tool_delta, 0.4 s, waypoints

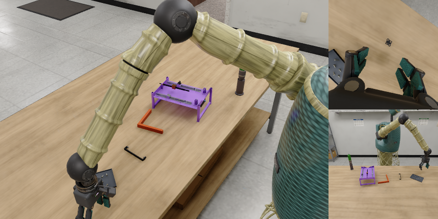R -255 878 587, -1 100 0, -42 0 -91, 82. Base. Camera 946, -2 61 79, 100 3 0

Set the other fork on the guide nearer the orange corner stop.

R507506488500500539479 B500500500
